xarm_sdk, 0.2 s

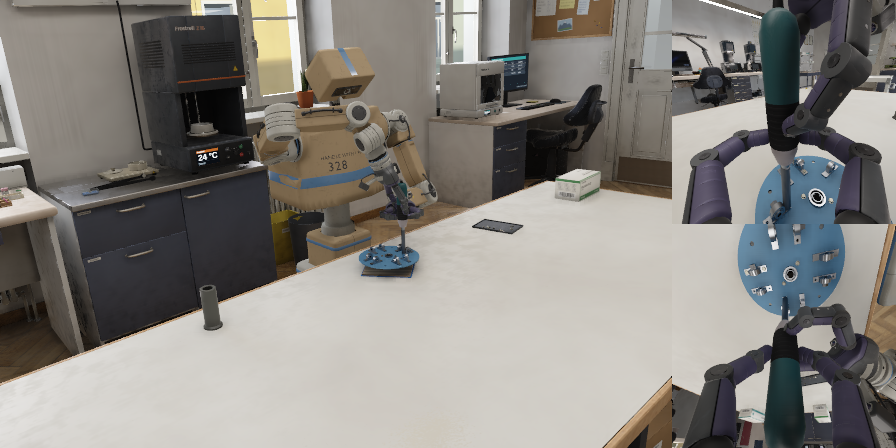R 450 -112 180, 14 37 -92, -94 34 0, 24, tips 0 -19 145, 0 21 145. L 458 -117 154, 74 -68 1, -68 -74 0, 24, tips 0 21 129, 0 -20 130. Base. Camera 1536 -1216 643, -75 59 -31, 63 77 -7
right.set_servo_cartesian([450.5, -112.1, 180.2, 180.0, 23.2, -110.2])
right.set_gripper_position(161)
right.move_thumb(0.0, -19.4, 145.4)
right.move_index(0.0, 21.1, 145.3)
left.set_servo_cartesian([457.9, -117.3, 153.8, 17.1, -89.6, 120.4])
left.set_gripper_position(163)
left.move_thumb(0.0, 20.6, 129.4)
left.move_index(0.0, -20.2, 129.9)
base.move(0.0, 0.0, 0.0)

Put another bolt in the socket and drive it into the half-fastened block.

right.set_servo_cartesian([450.8, -112.0, 178.5, 179.9, 23.1, -110.2])
right.set_gripper_position(61)
right.move_thumb(0.0, 8.0, 132.3)
right.move_index(0.0, -19.8, 121.6)
left.set_servo_cartesian([457.1, -117.2, 150.4, 43.2, -89.8, 94.3])
left.set_gripper_position(65)
left.move_thumb(0.0, 8.6, 122.8)
left.move_index(0.0, 0.5, 118.6)
base.move(0.0, -0.1, 0.0)
